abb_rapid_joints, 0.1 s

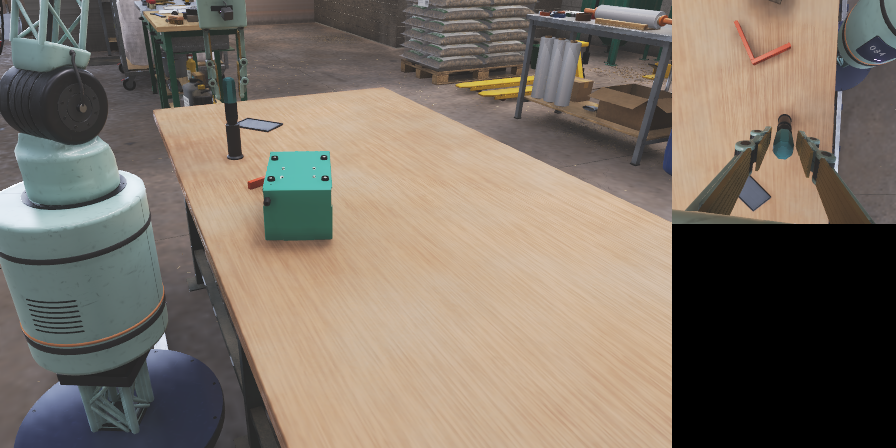R joints 26 14 132 2 32 -44, 500 -219 201, 5 0 -100, -28 96 -1, 50. Torso joints 15. Base. Camera -928 -573 538, 89 4 -46, 5 -100 0
MoveAbsJ [25.7,14.0,131.7,2.2,31.7,-44.2], vmax, fine, tool0;
g_MoveTo 49.6;
Set_torso [15.0];
Set_base [0.0,0.0,0.0];

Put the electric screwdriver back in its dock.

MoveAbsJ [25.7,11.1,129.3,1.9,37.2,-43.9], vmax, fine, tool0;
